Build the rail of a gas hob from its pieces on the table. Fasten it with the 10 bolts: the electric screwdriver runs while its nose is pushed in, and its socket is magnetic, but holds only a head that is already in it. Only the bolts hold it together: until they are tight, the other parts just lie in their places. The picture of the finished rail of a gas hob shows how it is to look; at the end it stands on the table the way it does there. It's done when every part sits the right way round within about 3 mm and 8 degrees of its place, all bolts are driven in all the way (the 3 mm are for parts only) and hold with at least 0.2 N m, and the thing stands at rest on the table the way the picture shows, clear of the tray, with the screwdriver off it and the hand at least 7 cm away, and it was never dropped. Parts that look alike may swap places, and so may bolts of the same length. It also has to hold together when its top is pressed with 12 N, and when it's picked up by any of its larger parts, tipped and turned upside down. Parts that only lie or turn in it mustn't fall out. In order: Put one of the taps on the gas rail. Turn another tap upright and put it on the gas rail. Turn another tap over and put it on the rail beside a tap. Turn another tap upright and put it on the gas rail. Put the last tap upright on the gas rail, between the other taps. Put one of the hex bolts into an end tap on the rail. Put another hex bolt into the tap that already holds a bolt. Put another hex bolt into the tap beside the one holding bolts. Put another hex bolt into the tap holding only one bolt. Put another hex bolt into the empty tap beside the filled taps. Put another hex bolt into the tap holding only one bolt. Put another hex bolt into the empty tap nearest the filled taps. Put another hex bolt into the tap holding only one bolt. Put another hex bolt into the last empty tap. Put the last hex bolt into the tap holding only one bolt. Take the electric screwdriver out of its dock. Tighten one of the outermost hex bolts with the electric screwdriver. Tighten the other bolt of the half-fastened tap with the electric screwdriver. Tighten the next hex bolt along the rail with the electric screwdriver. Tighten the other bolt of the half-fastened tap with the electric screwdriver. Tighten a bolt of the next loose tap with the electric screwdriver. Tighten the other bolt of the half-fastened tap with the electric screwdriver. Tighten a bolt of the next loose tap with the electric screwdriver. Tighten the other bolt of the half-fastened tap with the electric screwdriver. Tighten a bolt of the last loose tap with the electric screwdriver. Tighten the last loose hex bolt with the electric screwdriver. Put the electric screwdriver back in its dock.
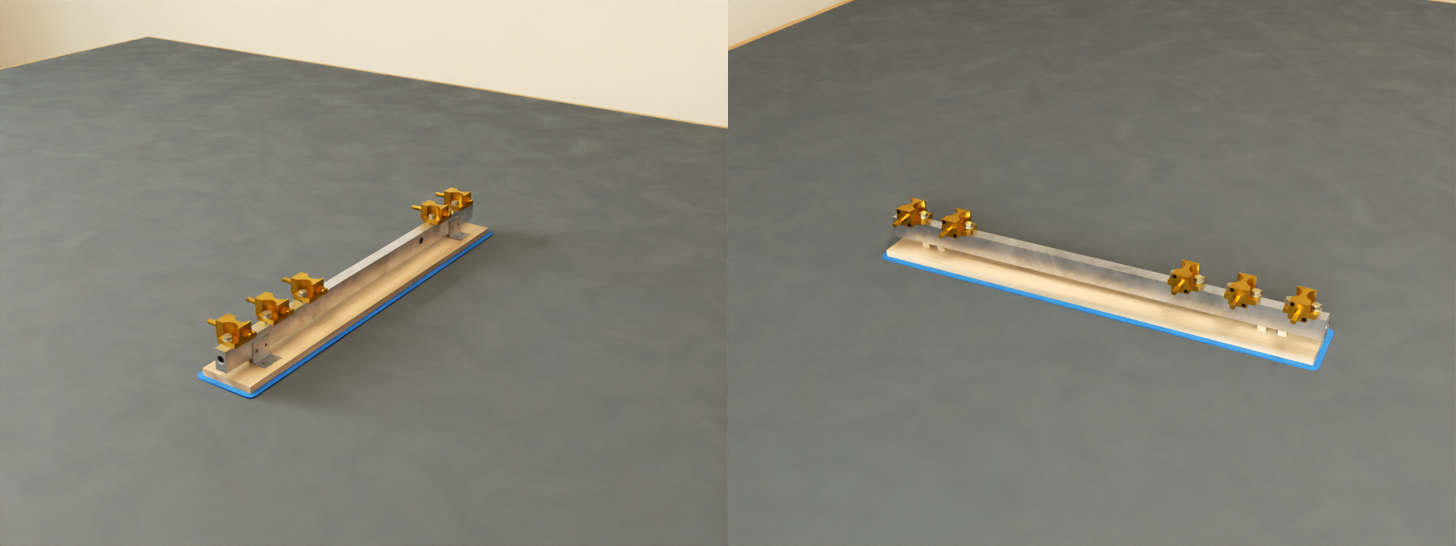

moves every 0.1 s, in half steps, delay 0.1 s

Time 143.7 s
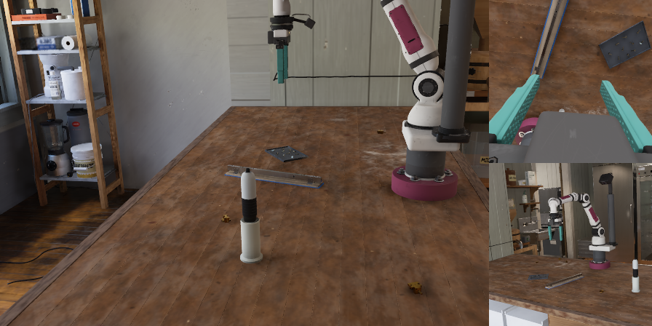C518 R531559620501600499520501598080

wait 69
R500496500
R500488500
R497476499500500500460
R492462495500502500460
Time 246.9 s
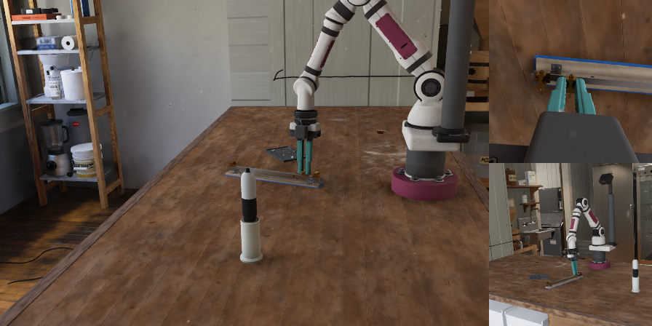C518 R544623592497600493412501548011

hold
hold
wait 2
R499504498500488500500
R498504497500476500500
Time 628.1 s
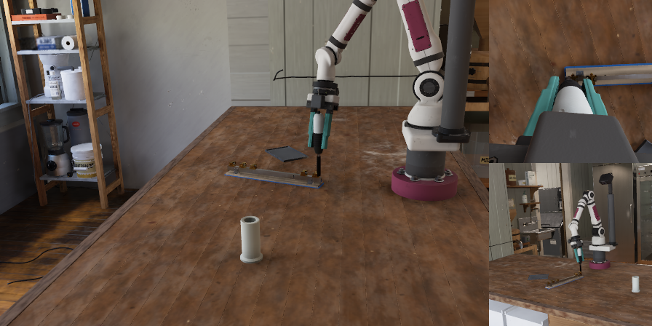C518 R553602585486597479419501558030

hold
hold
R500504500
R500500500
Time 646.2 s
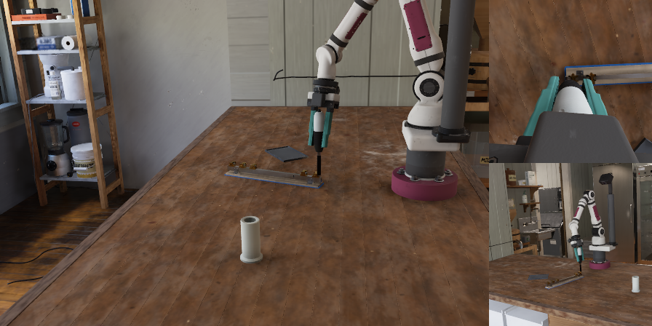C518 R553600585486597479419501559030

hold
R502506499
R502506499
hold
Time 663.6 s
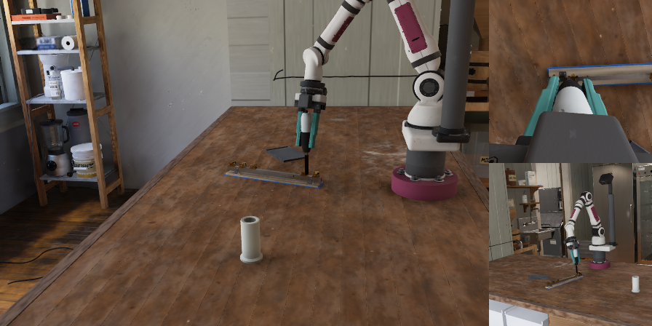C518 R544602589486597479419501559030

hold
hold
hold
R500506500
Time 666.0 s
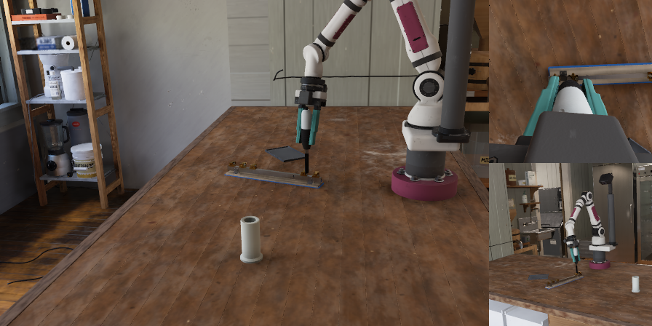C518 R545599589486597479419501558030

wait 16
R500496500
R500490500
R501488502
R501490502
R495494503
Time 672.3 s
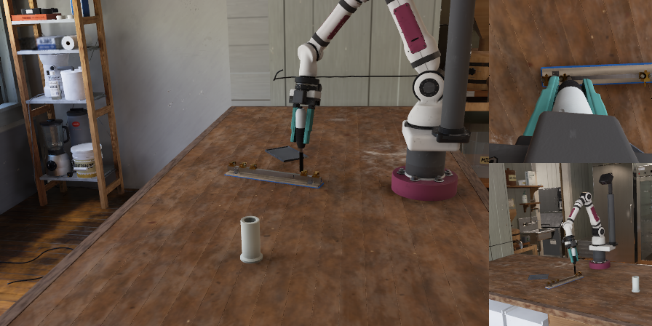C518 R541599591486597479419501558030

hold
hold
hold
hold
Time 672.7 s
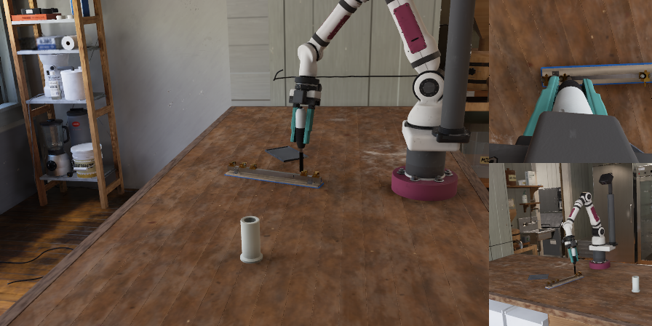C518 R541599591486597479419501558030

hold
hold
hold
R500504500
R500506500
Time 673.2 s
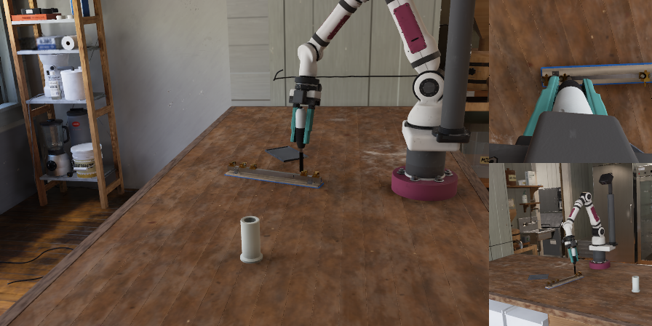C518 R541599591486597479419501558030

R500508500
hold
R500506500
R500506500
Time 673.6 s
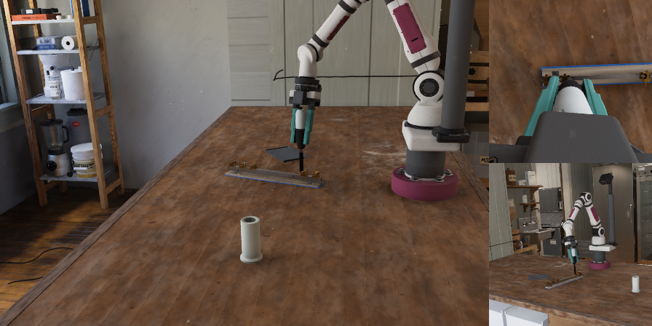C518 R541600591486597479419501558030

R500508500
hold
hold
R500506500
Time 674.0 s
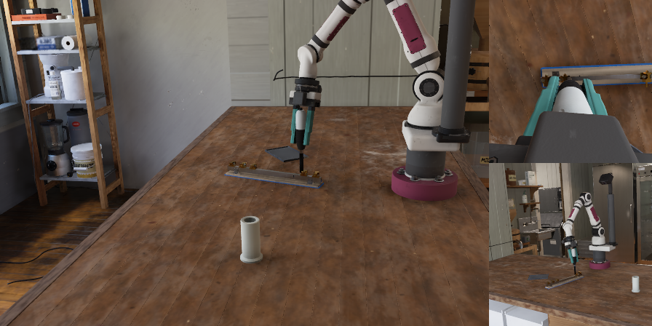C518 R541600591486597479419501558030

R500508500
hold
hold
R498508501
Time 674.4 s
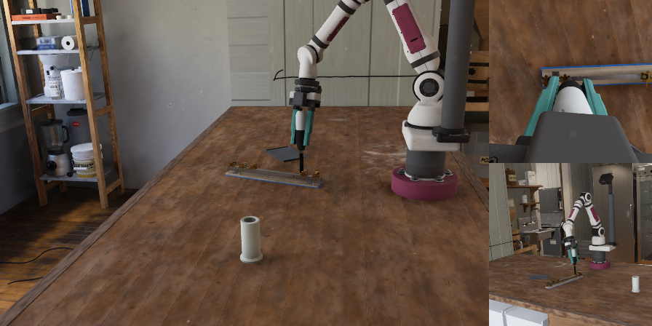C518 R541601591486597479419501558030

hold
hold
R500506500
hold
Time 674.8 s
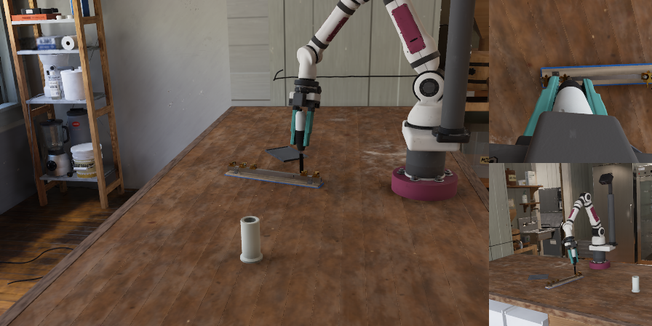C518 R541601591487597479419502558030

R500508500
hold
hold
hold
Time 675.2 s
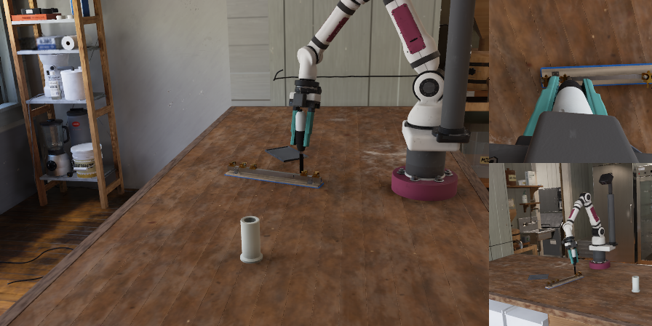C518 R541601591486597479419501558030

R500508500
hold
hold
hold
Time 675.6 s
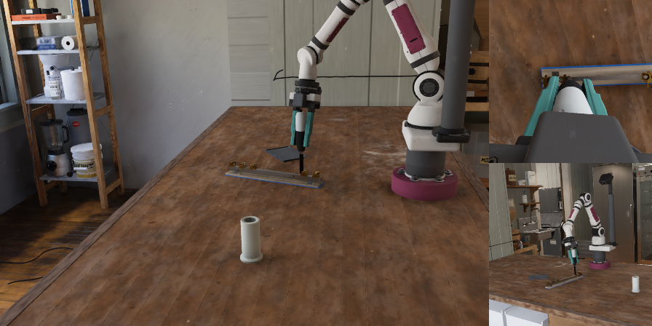C518 R541601591486597479419501558030

hold
R500508500
hold
hold
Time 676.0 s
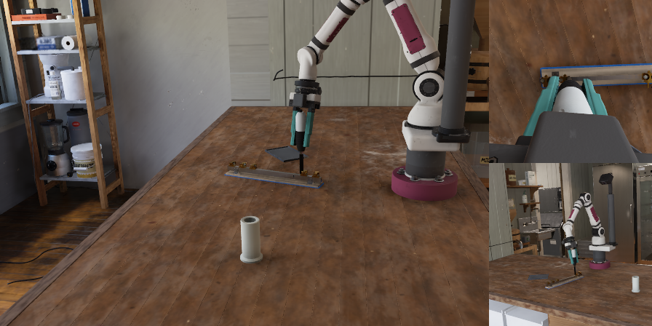C518 R541602591486597479419501558030

hold
R500508500
hold
hold
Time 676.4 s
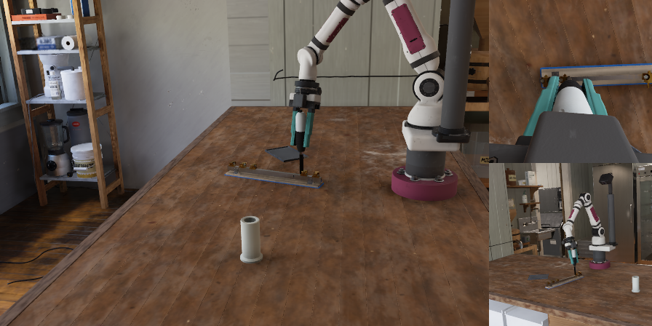C518 R541602591486597479419501558030

R498508501
hold
hold
hold
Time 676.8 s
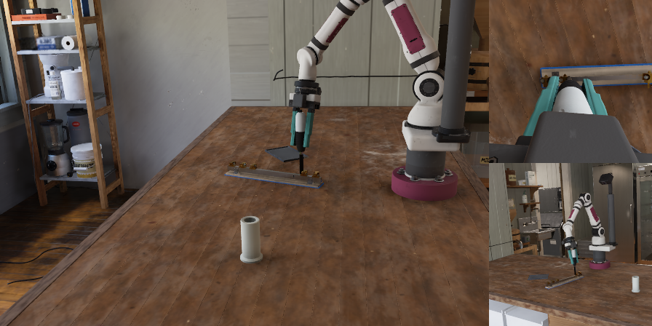C518 R541602591487597479419502558030

hold
hold
hold
R500506500
R501504502
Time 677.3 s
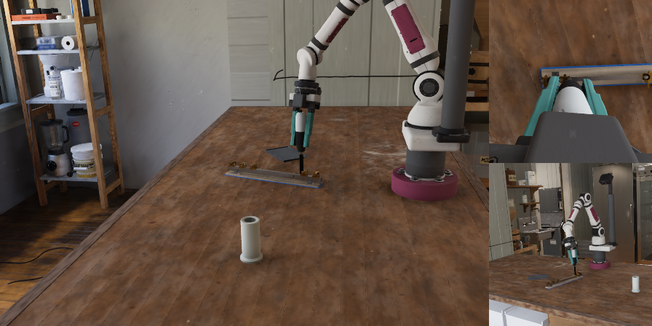C518 R541602591487597479419502558030

R501502502
R501500502502496499500
R501500502502492499500
R501502502503492501500
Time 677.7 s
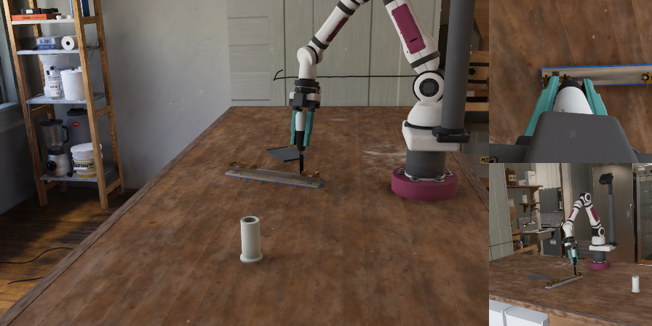C518 R541601591487597478418502557030

R499502503503494501500
R499500503
R498498504
R498496501
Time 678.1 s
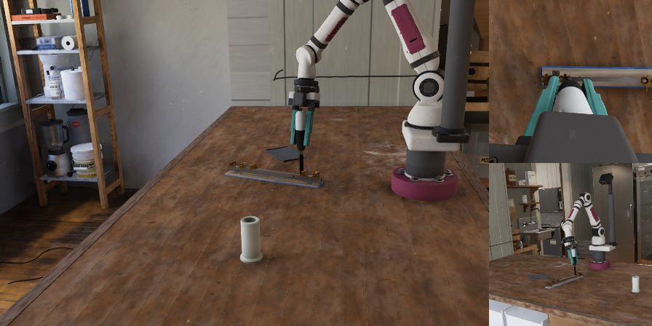C518 R541601591488597478416502554030

R498494501
R498490501
R498490501501504502500
R500494500501510502500
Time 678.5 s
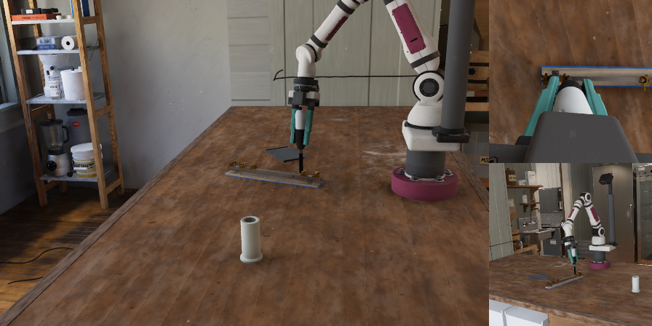C518 R541600591487597479416501554030

R500498500500510500500
R500498500500506500500
hold
hold
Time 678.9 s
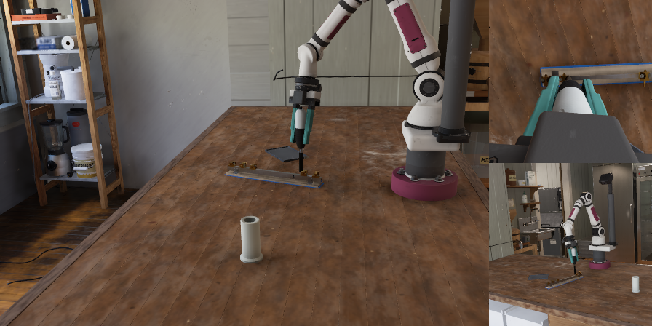C518 R541599591486597480419500559030

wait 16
R500498500
R500494500
R500490500
R500490500
R502492499
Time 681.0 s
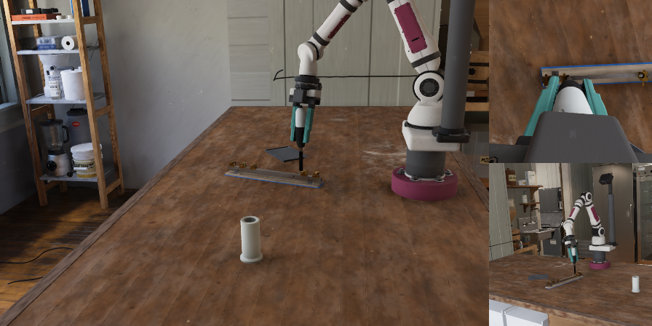C518 R541598591486597480419500559030

R510494494
R518498491
R520502490
R516502492
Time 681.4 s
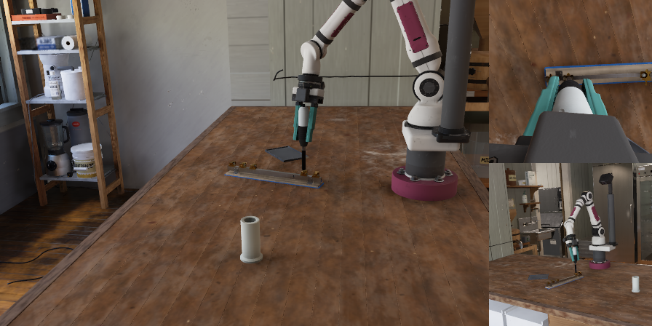C518 R543598590485597480419500559030

R510504496
R504504500
R503506501
hold
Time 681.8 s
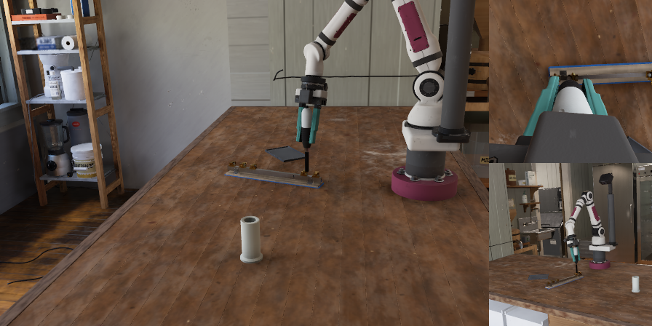C518 R545599589486597480419500559030

R500504500
R500502500
hold
hold
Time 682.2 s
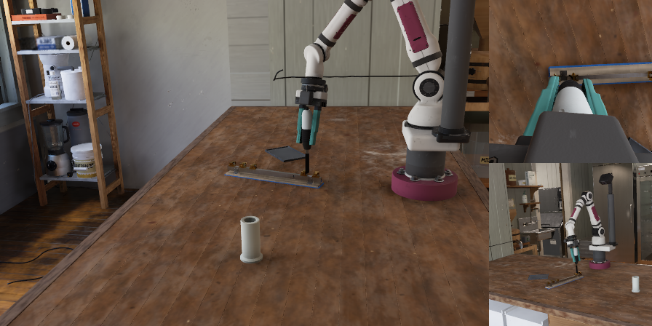C518 R545600589486597480419500559030

hold
hold
hold
hold
R497498499
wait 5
R500502500
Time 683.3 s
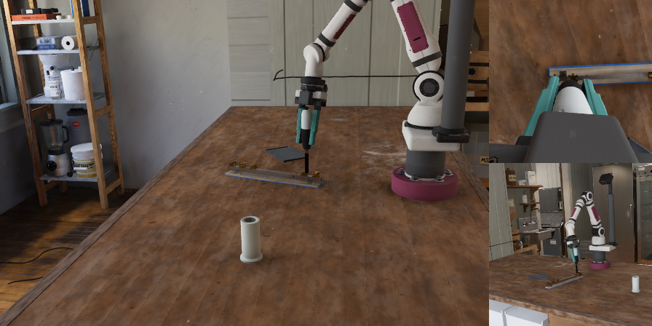C518 R545599589486597480419500559030

R500506500
R500506500
R500506500
R500508500
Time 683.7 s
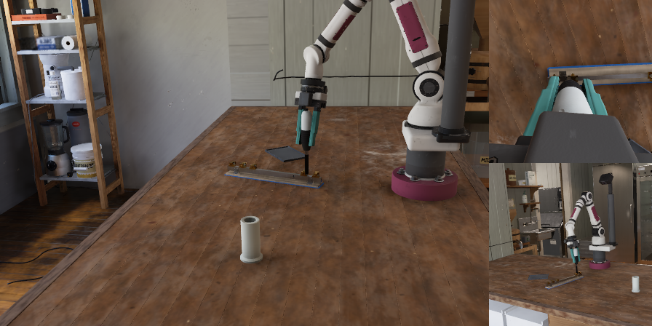C518 R544600589486597480419500559030

R500508500
R500508500
hold
R500506500
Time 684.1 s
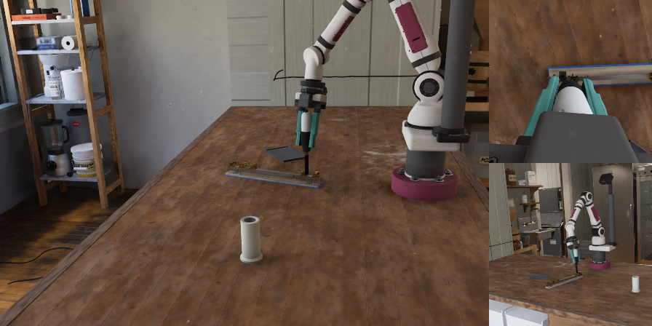C518 R544601589486597479418500558030

hold
R500508500
hold
hold
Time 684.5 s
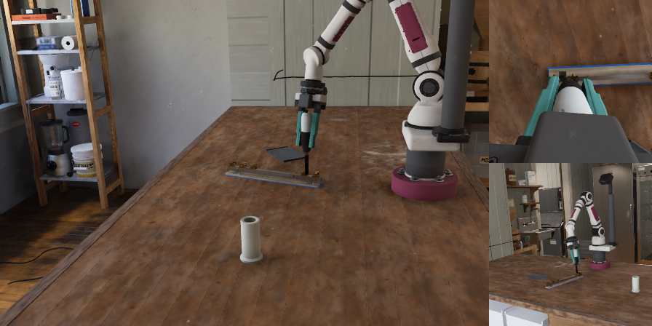C518 R544602589486597480419501559030

hold
R500508500
hold
hold
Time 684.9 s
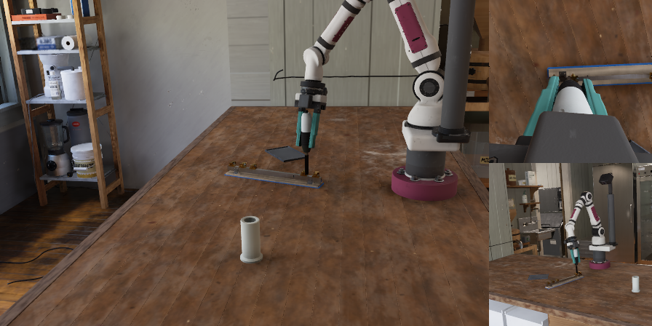C518 R544602589486597479419501559030

hold
hold
hold
hold
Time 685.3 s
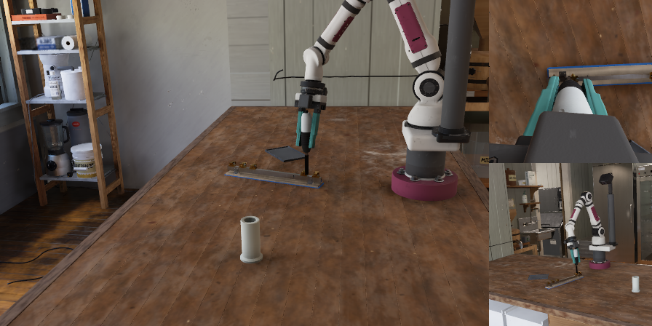C518 R544602589486597479419501559030

R500506500
R501502502
R501500502
R501500502502496499500
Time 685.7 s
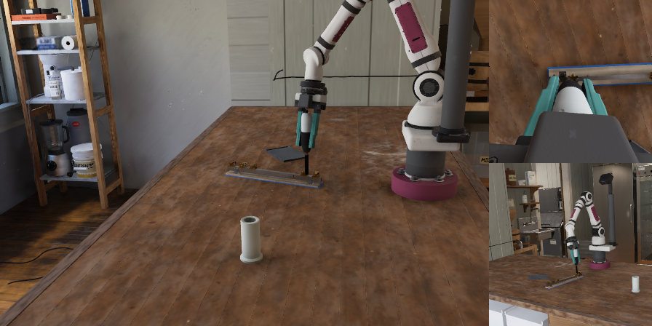C518 R544601589486597479419501559030

R500500500502494499500
R502500499502492499500
R503498501
R501498502500496500500
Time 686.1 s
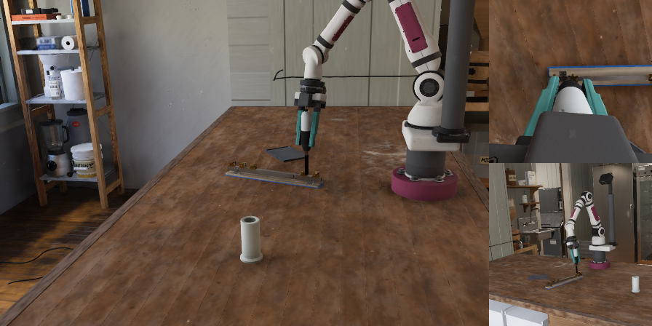C518 R544601589487597479417501556030

R501498502
R501496502
R501492502
R500490500
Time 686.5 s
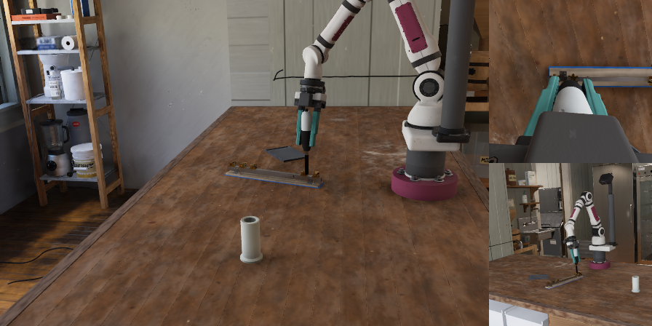C518 R545601589487597478416500554030

R500490500502502499500
R500494500502508499500
R500498500500510500500
hold
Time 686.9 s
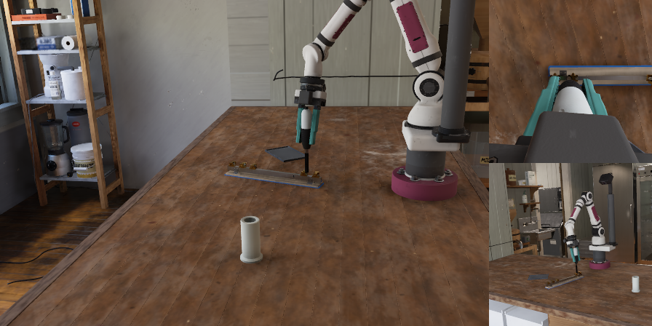C518 R545599589487597480417501556030

R500500500500502500500
hold
hold
R500498500
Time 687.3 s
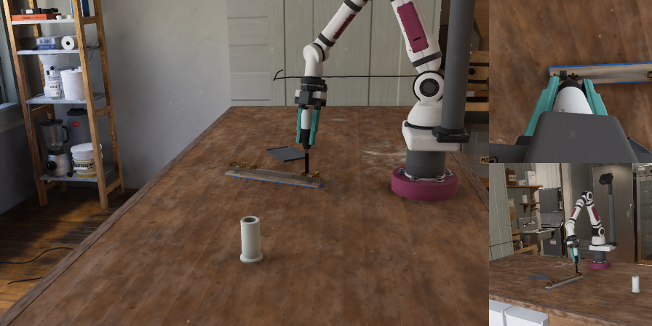C518 R545599589486597480419501559030

hold
hold
hold
hold
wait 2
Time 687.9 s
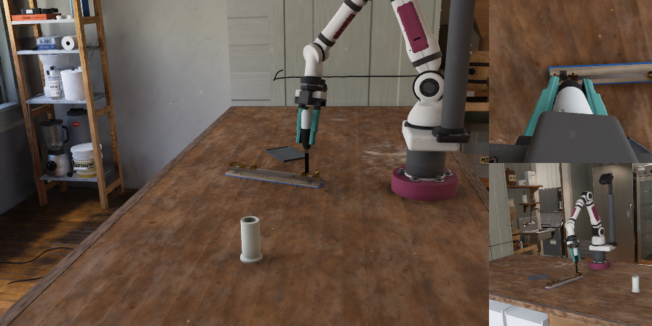C518 R545599589486597480419501559030

hold
hold
hold
hold
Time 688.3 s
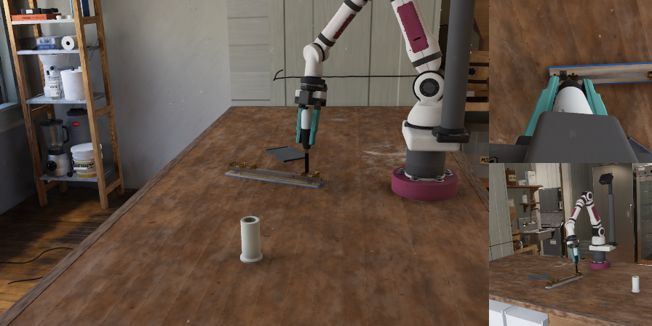C518 R545599589486597480419501559030

hold
hold
hold
hold
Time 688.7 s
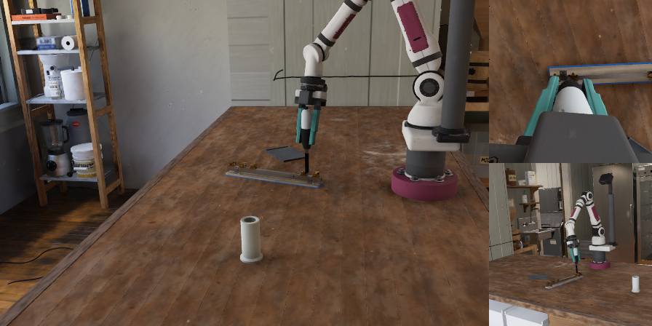C518 R545599589486597480419501559030

hold
hold
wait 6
R500494500
R500484500
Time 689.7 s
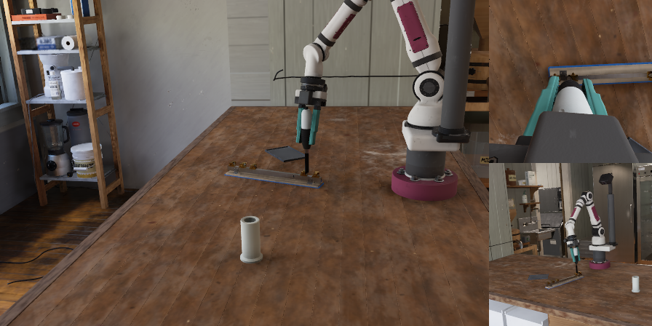C518 R545599589486597480419501559030

R492476505
R479472508
R457476518
R436484529
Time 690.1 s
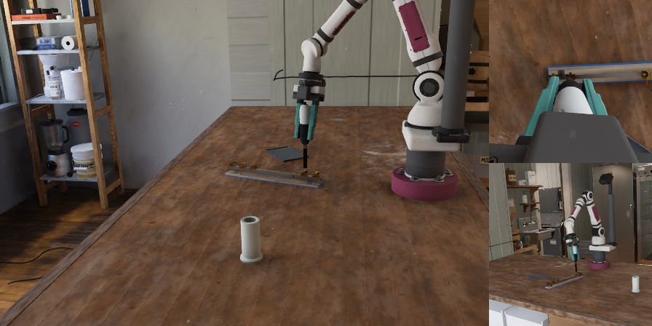C518 R543595590486597480419501559030

R420492539
R414496543
R410498545
R409500546
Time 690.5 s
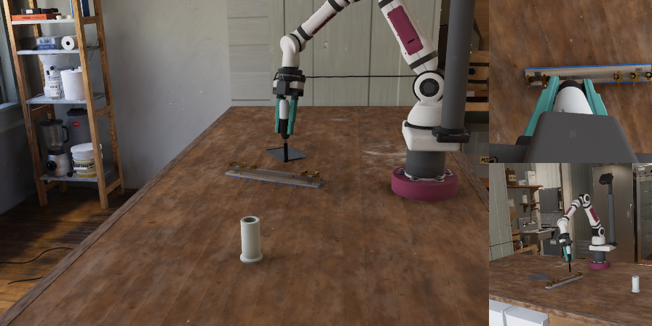C518 R528593597488597479419502558030

R415502542
R427506535
R443508527
R458508520
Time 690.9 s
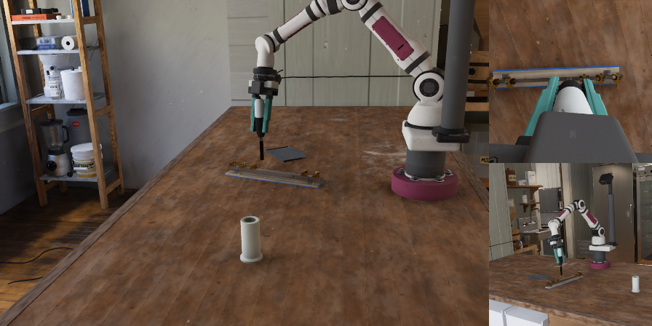C518 R511594605487597479419502558030

R470506517
R479506511
R487506506
R492504503
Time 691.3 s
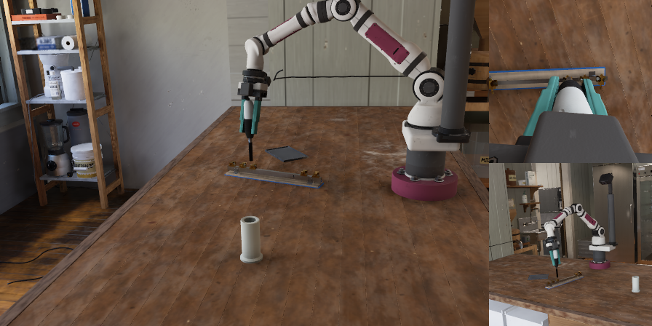C518 R504595609487597480419501558030

hold
R500500500
R500500500
hold
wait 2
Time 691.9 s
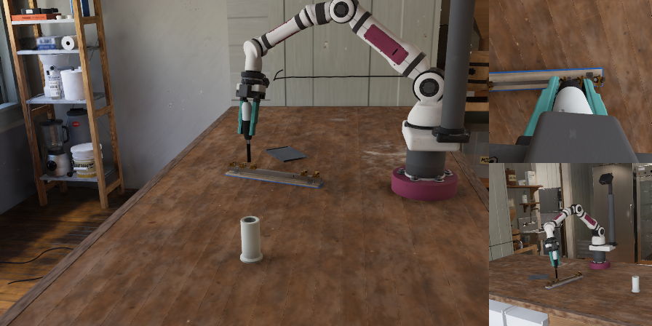C518 R503596609486597480419501558030

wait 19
R501500502
R503500505
R504504507
R505508508
R506510506
R504508502
